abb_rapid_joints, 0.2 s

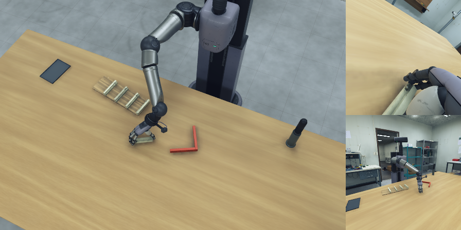R joints 98 16 47 67 67 57 -60, 659 -122 17, 17 9 -98, 65 -76 4, 81, tips 13 -16 100, 17 90 104, 3 94 104, -11 92 101. Torso joints 698. Base. Camera 1332 367 1552, -48 -23 -85, -42 91 -1
MoveAbsJ [98.0,15.9,47.4,66.8,67.2,57.2,-59.6], vmax, fine, tool0;
g_MoveTo 80.6;
Set_thumb [12.7,-15.9,100.4];
Set_index [17.4,89.8,103.6];
Set_middle [3.0,94.0,103.8];
Set_ring [-10.8,92.3,100.9];
Set_torso [698.4];
Set_base [0.0,0.0,0.0];

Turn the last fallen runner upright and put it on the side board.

MoveAbsJ [99.5,19.8,45.7,75.9,55.4,55.3,-39.5], vmax, fine, tool0;
Set_thumb [11.1,-15.2,99.9];
Set_index [17.3,90.9,102.8];
Set_middle [4.0,91.0,104.7];
Set_ring [-10.8,91.9,101.2];
Set_base [0.0,0.2,0.0];
